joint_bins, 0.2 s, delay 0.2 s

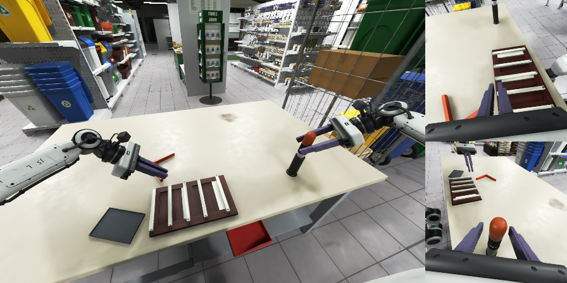R joints 39 79 -34 63 -51 81 -82, 487 -498 172, 40 64 -65, 85 -53 0, 70. L joints 75 34 -82 72 -63 64 -66, 554 61 100, -3 -68 -74, -100 4 0, 11. Torso joints 319. Base. Head -16 38. Camera 153 -24 541, 76 -22 -61, -27 -96 0

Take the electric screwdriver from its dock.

128 128 128 128 128 128 128 60 128 128 128 128 128 128 128 22 128 128 128 128 128 128
